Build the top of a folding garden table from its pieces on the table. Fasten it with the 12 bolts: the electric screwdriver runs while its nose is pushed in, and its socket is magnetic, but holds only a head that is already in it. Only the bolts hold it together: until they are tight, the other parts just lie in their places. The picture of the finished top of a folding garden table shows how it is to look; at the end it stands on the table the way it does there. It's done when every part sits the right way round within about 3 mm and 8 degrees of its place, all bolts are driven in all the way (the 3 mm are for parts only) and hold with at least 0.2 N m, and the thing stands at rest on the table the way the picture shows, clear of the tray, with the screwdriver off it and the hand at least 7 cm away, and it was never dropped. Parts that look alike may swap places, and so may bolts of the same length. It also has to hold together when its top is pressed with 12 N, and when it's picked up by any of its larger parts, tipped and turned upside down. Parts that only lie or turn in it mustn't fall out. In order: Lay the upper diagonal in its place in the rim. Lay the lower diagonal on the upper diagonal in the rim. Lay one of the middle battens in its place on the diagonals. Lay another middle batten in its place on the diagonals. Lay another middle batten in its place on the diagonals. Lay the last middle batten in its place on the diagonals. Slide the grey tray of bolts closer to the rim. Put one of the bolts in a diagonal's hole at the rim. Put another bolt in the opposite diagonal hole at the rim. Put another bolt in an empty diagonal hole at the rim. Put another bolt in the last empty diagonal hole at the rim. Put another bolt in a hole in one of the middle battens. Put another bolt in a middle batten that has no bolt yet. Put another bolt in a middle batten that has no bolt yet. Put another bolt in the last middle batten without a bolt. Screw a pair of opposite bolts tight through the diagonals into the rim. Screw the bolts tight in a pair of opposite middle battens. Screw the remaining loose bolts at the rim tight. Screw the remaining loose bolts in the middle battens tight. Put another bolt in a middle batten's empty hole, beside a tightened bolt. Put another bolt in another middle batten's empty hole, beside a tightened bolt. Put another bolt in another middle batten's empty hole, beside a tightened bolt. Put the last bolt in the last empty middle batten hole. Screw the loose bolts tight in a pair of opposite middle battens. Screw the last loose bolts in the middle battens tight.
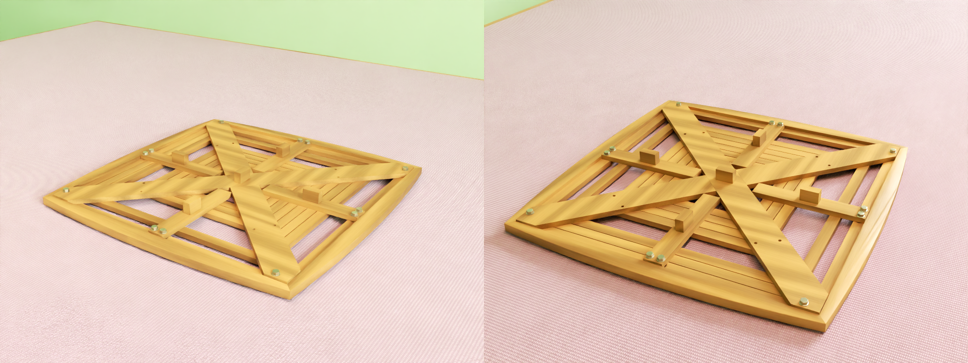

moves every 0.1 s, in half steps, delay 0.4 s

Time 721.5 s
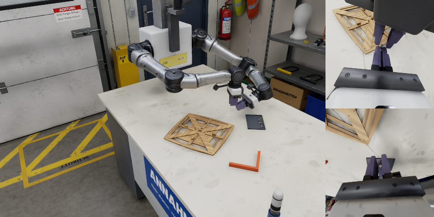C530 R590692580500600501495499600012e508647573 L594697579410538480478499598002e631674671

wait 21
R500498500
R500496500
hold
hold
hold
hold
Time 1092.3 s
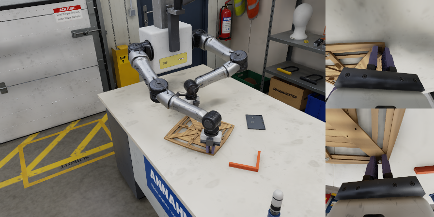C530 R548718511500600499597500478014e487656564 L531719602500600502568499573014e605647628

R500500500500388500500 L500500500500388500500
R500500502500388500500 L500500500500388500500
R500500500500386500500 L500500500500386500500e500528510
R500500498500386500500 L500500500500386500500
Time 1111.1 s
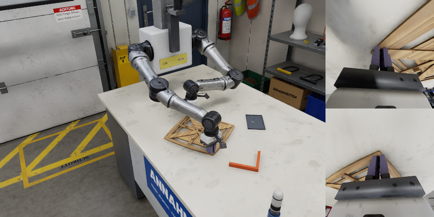C530 R547718512500600501415500447006e487654563 L533719603501600499503499400006e603682642

R500502500500612500500 L500500500500612500500
R500502500500612500500 L500500500500612500500e508458484
R500502500500612500500 L500500500500612500500
R500502500500614500500 L500500500500612500500
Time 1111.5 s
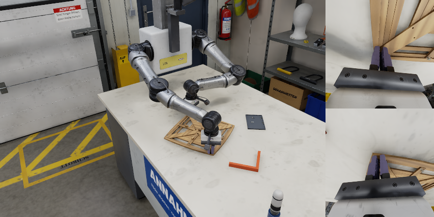C530 R548718513500600501403500525006e487654563 L533719603500600499429499430006e606674639

R498502500500614500500 L498500500500612500500
R498502500498612500500 L498500500500614500500e500464484
R498502500498612500500 L498500500500614500500
R500502500500614500500 L500500500500612500500
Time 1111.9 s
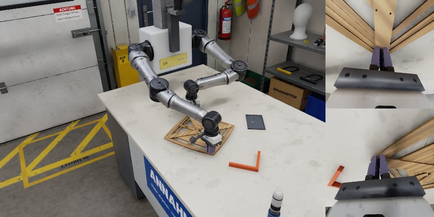C530 R549718513501600501455499589006e487655563 L533719602499600499400499507006e607665635

R500502500500612500500 L500500500498612500500
R500502500500612500500 L500500500498612500500e496466488
R498502500500612500500 L498500500500612500500
R498502500500612500500 L498500500500612500500
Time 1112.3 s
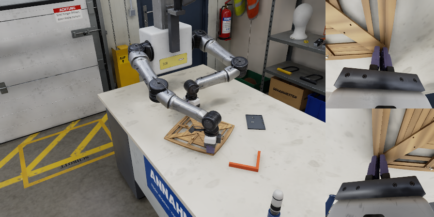C530 R549718512501600500549500587006e487655563 L532719602498600501450498586006e607657632

R498502500500612500500 L498500500500612500500
R500500500500612500500 L500500500500612500500
R500502500500614500500 L500500500500614500500e494470490
R500502500500614500500 L500500500500614500500
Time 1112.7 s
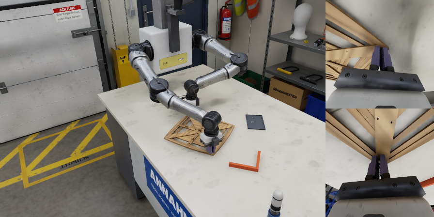C530 R549718511501600500595500531006e487655563 L532719602499600502522499598006e606651630

R500502500500612502500 L498500500500612500500
R500502500500612502500 L500500500500612500500
R500500500498612500500 L500500500500612500500
R498500500498612500500 L500500500500612500500e492474492
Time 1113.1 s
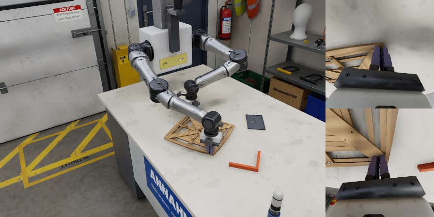C530 R548718511500600500585500448006e487656564 L531719603501600502588498547006e605645628

R498500500500608500500 L500500500500608500500
R500500500500570500500 L500500500500570500500
R500500500500526500508 L500500500500526500508
hold
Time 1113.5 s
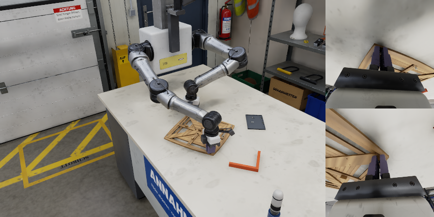C530 R547718511499600500506500400006e487657564 L532719603502600501589499454006e603639626

R500498500 L500498500
hold
R500498500500494500500 L500498500500494500500
R500500500500456500500 L500500500500456500500
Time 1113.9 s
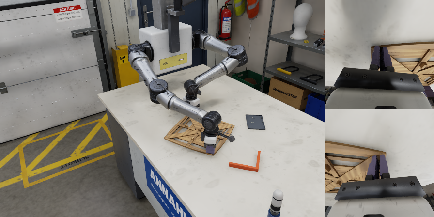C530 R547718512499600500474500403006e487657564 L532719604502600500570498429006e602637625

R500500500500414500500 L500500500500412500500
R500500500500394500500 L500500500500392500500e508518506
R500500500500388500500 L500502500500388500500
R500500500500386500500 L500500500500388500500
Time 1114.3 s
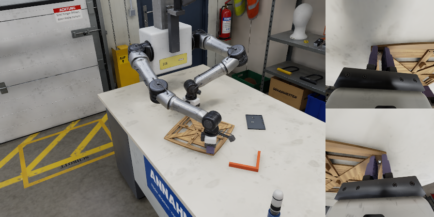C530 R547718512499600500481500402014e487657564 L532719603502600500574498433014e602637625

R500500500500386500500 L500500500500388500500
R500500500500388500500 L500500500500388500500e506520508
R500500500500388500500 L500502500500388500500
R500502500500388500500 L500500500498388500500
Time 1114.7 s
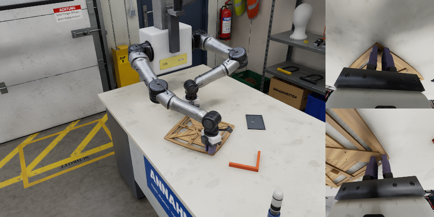C530 R548718511499600499558500418014e486656563 L532719603501600502600498508014e604641626

R500502500500388500500 L500502500500386500500
R500500502500386500500 L498500500500386500500e504524508
R500500500500386500500 L500500500500388500500
R500500498500388500500 L500500500500388500500
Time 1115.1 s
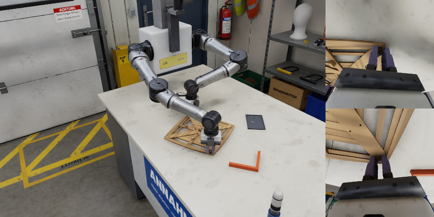C530 R548718511500600499599500490014e487655563 L531719602500600502560499580014e605647628

R500500500500388500500 L500502500500388500500
R500500502500388500500 L500500500500388500500e502528510
R500500500500388500500 L500500500500388500500
R500500498500388500500 L500500500500388500500
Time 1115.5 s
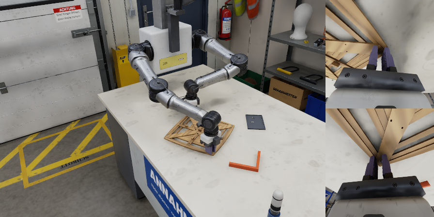C530 R549718511501600499572500569014e486655563 L532719602499600501477499597014e607653630

R500500500500388500500 L500500500500388500500
R500500500500386500500 L500500500500386500500e498530512
R500500500500388500500 L500500500500388500500
R502500500500388500500 L500500500500388500500
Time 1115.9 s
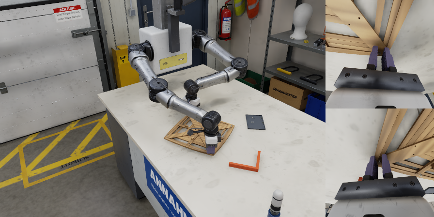C530 R549718512501600500495500600014e486655563 L533719601499600499412499547014e607660633

R502500500500386500500 L500500500500388500500
R500500502500388500500 L500500502500388500500e492536514
R500500502500388500500 L500500500500388500500
R500500500500388500500 L500500500500388500500
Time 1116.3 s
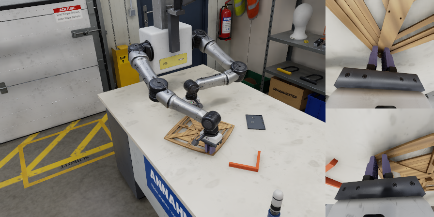C530 R548718513501600501421500561014e486654563 L533719602500600498407499463014e607667636

R500500498500392500500 L500502500500392500500e486536516
R500500500500430500500 L500502500500430500500
R500500500 L500500500500474500500
hold
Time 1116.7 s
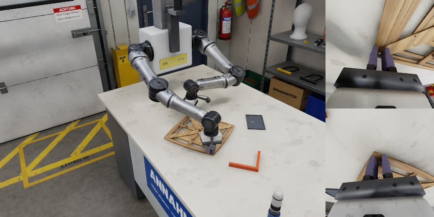C530 R548718513500600501402500480014e486654563 L533719603501600499467499406014e605675639

R500500498500500500500
R500500500
hold
hold
